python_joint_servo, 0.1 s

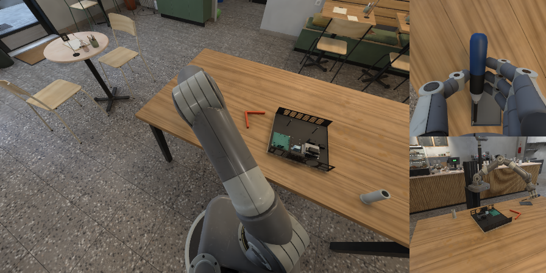R joints -52 51 -31 80 37 42 36, 696 422 89, 32 28 -91, 69 -72 2, 26, tips 0 -26 175, 30 22 178, 0 23 178, -30 23 177. Torso joints 684. Base. Head 12 56. Camera 10 171 782, 55 12 -83, 21 -98 0
arm.servo_j([-0.905, 0.895, -0.547, 1.393, 0.649, 0.732, 0.628])
arm.gripper.move(0.026)
arm.move_thumb(0.000, -0.026, 0.175)
arm.move_index(0.030, 0.022, 0.178)
arm.move_middle(0.000, 0.023, 0.178)
arm.move_ring(-0.030, 0.023, 0.177)
torso.move(0.684)
base.move(0.000, 0.000, 0.000)
head.move(0.209, 0.977)

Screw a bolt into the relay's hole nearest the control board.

arm.servo_j([-1.089, 1.046, -0.803, 1.297, 0.527, 0.795, 0.989])
arm.gripper.move(0.011)
arm.move_thumb(0.000, -0.003, 0.165)
arm.move_index(0.030, 0.009, 0.173)
arm.move_middle(0.000, 0.011, 0.175)
arm.move_ring(-0.030, 0.009, 0.173)
torso.move(0.685)
